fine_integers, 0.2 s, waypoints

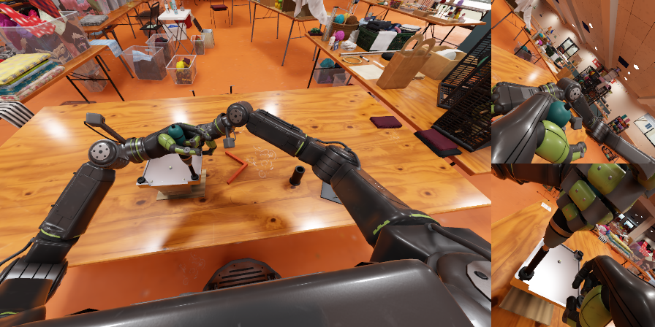R 511 101 165, 4 25 -97, 16 95 25, 5, tips 18 33 107, 18 62 108, 7 43 74, -10 40 66, -21 39 59. L 397 62 323, -50 -87 -1, -86 50 -3, 20, tips 15 -22 125, 15 -71 125, 6 -44 74, -10 -37 71, -21 -33 68. Base. Head -8 52. Camera 97 -9 611, 61 -8 -79, -14 -99 0
51064,10131,16476,2581,30861,3928,479,1767,3252,10658,1816,6159,10820,663,4302,7374,-966,3990,6609,-2140,3877,5940,39708,6150,32264,8004,-14327,8327,2024,1508,-2241,12456,1482,-7148,12520,609,-4381,7437,-962,-3675,7107,-2149,-3334,6816,0,0,0,-1359,9037

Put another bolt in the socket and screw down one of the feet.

51083,10140,16394,2580,30864,3928,602,1759,3251,10658,1813,6142,10820,662,4308,7390,-972,4015,6554,-2127,3872,5937,39730,6147,31954,7957,-14294,8323,1997,1541,-2232,12441,1466,-7137,12519,697,-4358,7239,-1004,-4272,6006,-2163,-4129,5114,5,42,-4,-1362,9036
